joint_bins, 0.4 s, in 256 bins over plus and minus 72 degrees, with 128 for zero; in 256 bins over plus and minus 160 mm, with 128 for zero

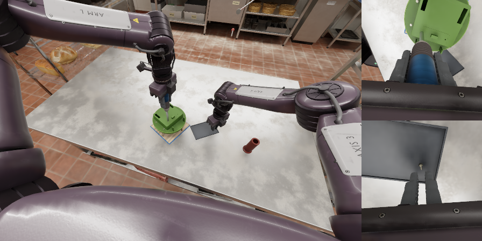R joints 87 11 -126 63 -56 13 -74, 562 -107 36, 0 0 -100, 66 -75 0, 10. L joints 122 28 -123 98 -69 25 46, 505 144 268, 0 0 -100, 93 -36 0, 34. Torso joints 756. Base. Head 10 55. Camera 128 13 696, 56 10 -82, 17 -98 0

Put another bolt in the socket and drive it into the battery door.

128 128 128 128 128 128 128 23 128 128 128 128 128 128 128 0 128 128 128 128 128 128
